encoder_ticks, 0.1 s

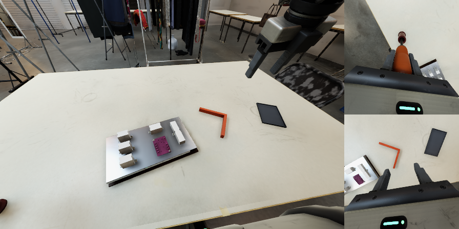R joints 107 67 -74 114 -84 111 47, 394 -312 266, 22 -9 -97, -1 -100 9, 65. L joints 52 123 -34 116 -61 101 -120, 219 469 257, 0 0 -100, 82 -57 0, 34. Torso joints 300. Base. Head -8 46. Camera 120 -12 414, 69 -10 -72, -15 -99 0
3264,2807,1208,3346,1097,3312,2586,65,2642,3452,1666,3363,1350,3199,688,34,300,0,0,2048,1953,2572

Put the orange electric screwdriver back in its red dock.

3264,2808,1208,3346,1097,3312,2585,65,2668,3457,1598,3397,1326,3150,687,0,300,0,0,2048,1953,2572
